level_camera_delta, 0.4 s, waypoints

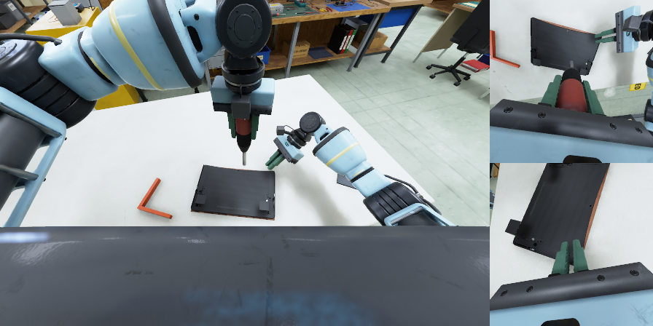R 98 530 347, -61 74 -29, -38 5 92, 9. L -2 281 276, 1 100 -2, 99 -1 -11, 36. Base. Head 0 56. Camera 1365, 0 83 56, 100 0 0

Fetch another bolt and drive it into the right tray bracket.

R597501509506510479501 L492496505500500500464 B500500500
